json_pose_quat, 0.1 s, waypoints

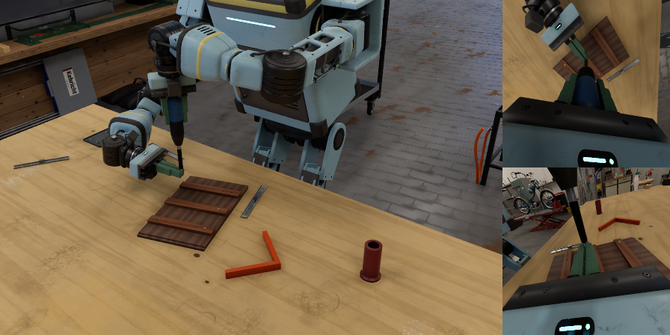R 429 -33 108, -26 96 -13, 97 26 -1, 2. L 426 -23 271, 0 -1 -100, -82 57 0, 35. Base. Camera 1262 930 836, -66 -56 -50, -63 78 -3
{"right": {"position": [0.429, -0.033, 0.108], "rotation": [0.524, -0.459, -0.597, -0.398], "gripper": 0.002}, "left": {"position": [0.426, -0.023, 0.271], "rotation": [0.004, 0.462, -0.887, 0.004], "gripper": 0.035}, "base": [0.000, 0.000, 0.000]}

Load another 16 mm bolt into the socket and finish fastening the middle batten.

{"right": {"position": [0.429, -0.031, 0.109], "rotation": [0.521, -0.456, -0.599, -0.401], "gripper": 0.000}, "left": {"position": [0.425, -0.022, 0.271], "rotation": [0.002, 0.552, -0.834, 0.003], "gripper": 0.000}}
